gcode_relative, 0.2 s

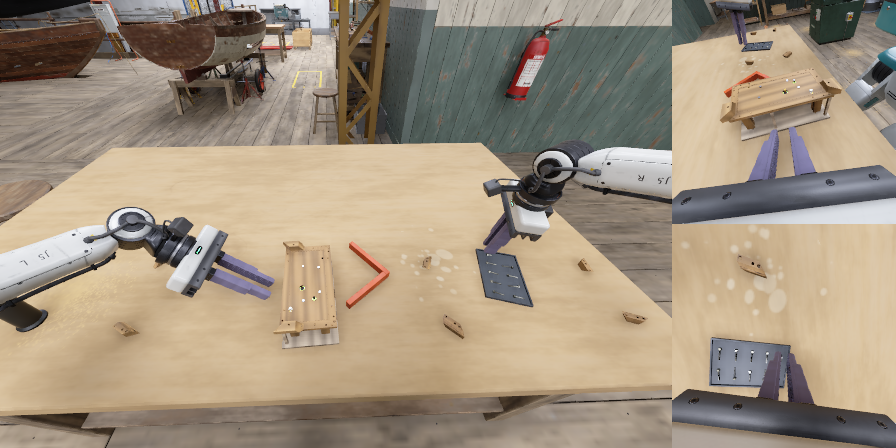R 545 -408 801, 15 -5 -99, 95 -29 16, 11. L 441 140 803, -7 -76 -64, -100 9 0, 20. Base. Camera 153 -3 1256, 73 -2 -68, -3 -100 0

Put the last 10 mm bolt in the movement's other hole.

T1 G91 G1 X0.0 Y0.0 Z-2.0 A0.0 B0.0 C0.3 S11.5
